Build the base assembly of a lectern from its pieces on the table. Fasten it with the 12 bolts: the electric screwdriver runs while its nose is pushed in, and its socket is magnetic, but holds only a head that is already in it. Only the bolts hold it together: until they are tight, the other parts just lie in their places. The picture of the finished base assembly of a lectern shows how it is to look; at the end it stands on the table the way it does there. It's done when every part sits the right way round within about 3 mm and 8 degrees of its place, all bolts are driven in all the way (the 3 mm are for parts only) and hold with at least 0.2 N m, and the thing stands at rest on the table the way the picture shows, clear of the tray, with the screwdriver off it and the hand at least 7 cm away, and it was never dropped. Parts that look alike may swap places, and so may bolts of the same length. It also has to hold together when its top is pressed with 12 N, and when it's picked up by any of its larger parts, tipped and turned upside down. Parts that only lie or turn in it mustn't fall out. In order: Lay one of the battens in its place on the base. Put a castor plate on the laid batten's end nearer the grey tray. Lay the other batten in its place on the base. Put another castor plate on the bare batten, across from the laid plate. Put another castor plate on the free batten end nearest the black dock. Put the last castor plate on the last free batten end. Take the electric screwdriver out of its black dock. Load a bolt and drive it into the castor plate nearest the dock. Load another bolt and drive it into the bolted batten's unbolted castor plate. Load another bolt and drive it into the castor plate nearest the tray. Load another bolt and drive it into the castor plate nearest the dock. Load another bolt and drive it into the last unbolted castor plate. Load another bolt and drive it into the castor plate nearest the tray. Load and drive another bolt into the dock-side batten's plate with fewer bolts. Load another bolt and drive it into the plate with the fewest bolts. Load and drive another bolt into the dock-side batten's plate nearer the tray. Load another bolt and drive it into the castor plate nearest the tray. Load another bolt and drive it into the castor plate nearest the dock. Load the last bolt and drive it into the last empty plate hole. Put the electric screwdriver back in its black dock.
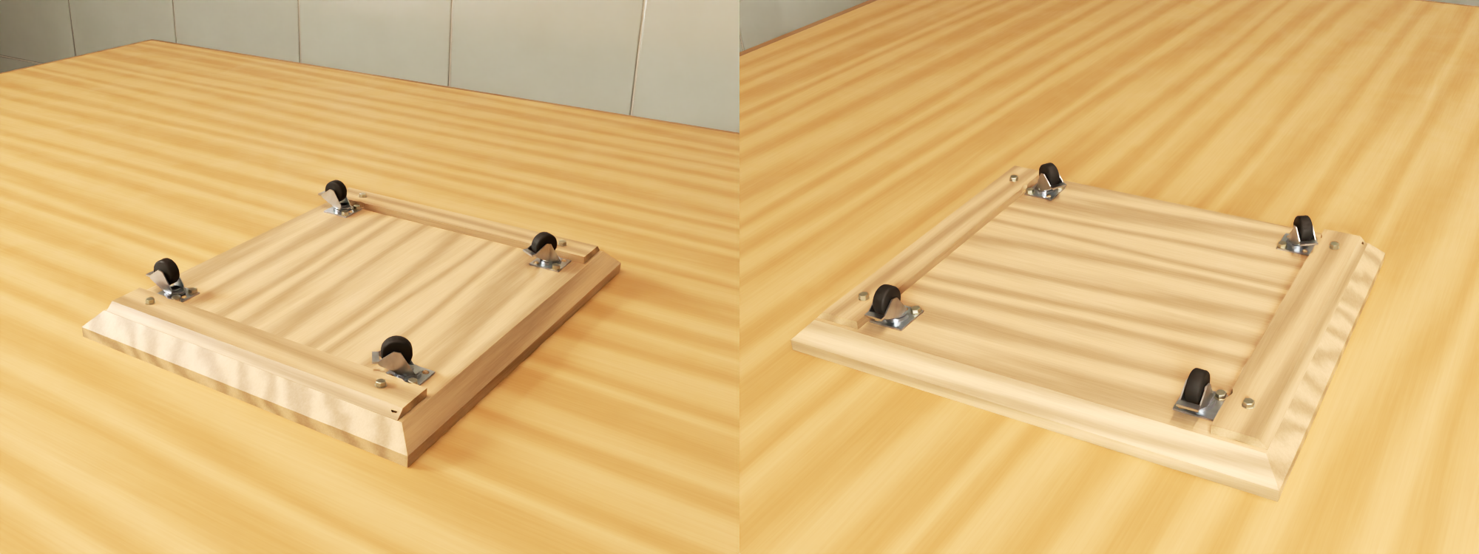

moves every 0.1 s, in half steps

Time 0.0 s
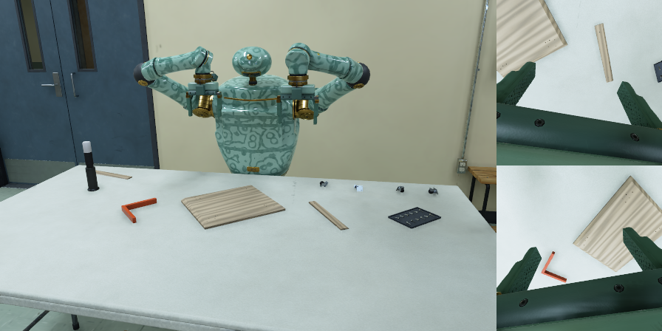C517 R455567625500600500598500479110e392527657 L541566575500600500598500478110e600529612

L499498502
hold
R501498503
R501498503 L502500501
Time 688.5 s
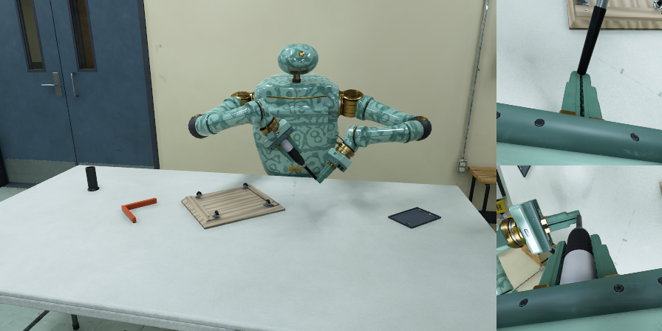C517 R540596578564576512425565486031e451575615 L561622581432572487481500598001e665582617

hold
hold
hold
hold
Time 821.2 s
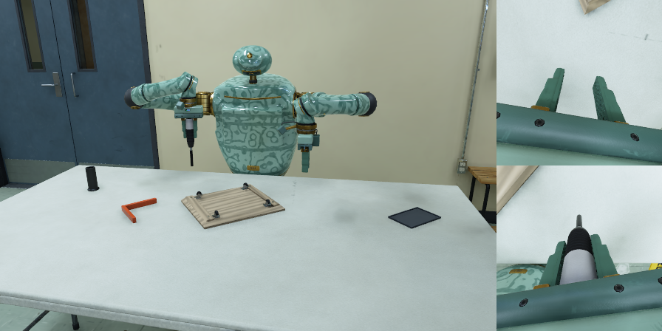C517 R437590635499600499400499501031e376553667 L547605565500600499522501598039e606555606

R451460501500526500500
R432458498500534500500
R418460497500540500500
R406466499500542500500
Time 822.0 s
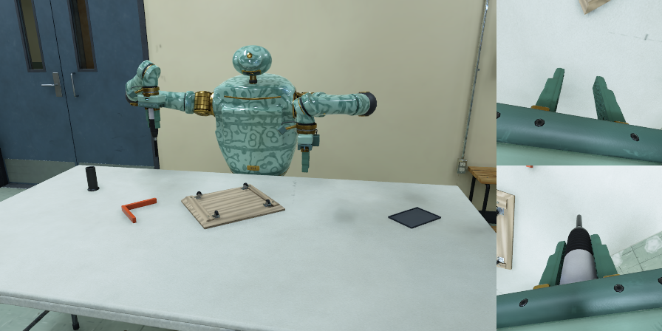C517 R399579633500600499418501557031e369553692 L547605565500600499522501598039e606555606

R389496500502544501500
R389496500502546501500
R389498500499546502500
R387498501499546502500e501496515
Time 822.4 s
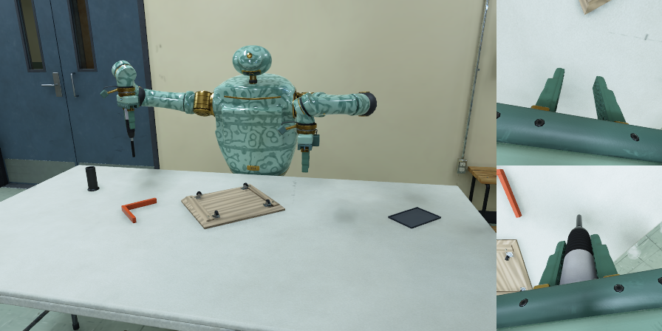C517 R375579632501600499441501581031e369555698 L547605565500600499522501598039e606555606

R387498501501546503500
R387500501501544503500
R389506500499544502500e502488488
R392508498499544502500 Le501506498
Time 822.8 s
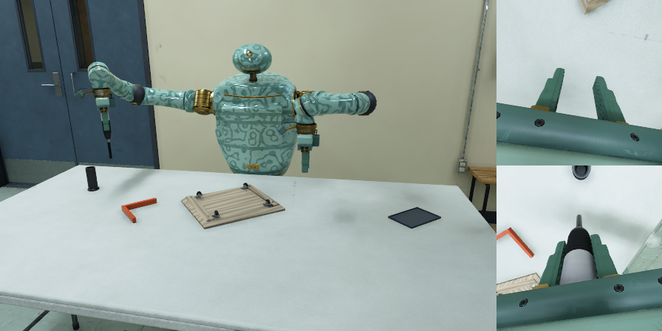C517 R351580632501600499471501596031e369553697 L547605565500600499522501598039e606554607

R397508500499542502500e504484472
R413514500501534503500
R432510500500526504500
R457512501500518504500
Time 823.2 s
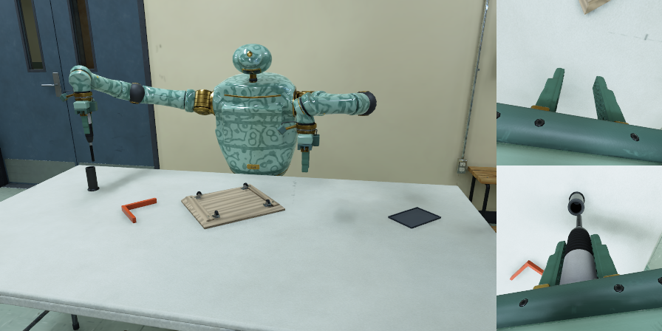C517 R334583632501600500494500600031e370551691 L547605565500600499522501598039e606555607

R473510498499512502500
R488506498
hold
R502498501
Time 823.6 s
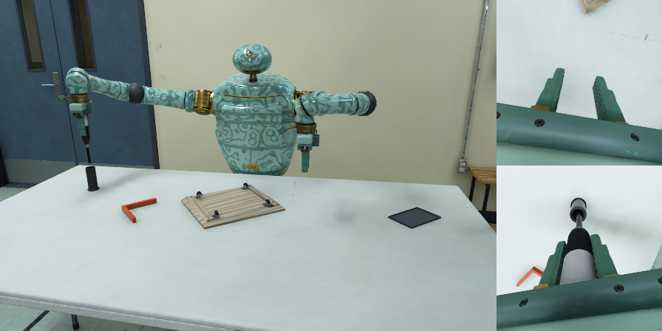C517 R332584631500600499497501600031e370551689 L547605565500600499522501598039e606555607

hold
hold
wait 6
R502502501
R502512501
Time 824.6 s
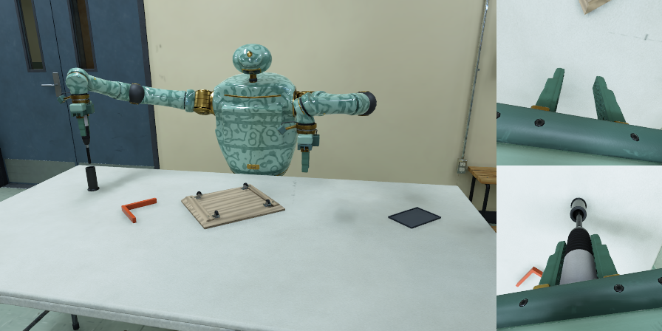C517 R332585631500600500497500600031e370551689 L547605565500600499522501598039e606555607

R503528499
R503540497
R503550499
R502552501
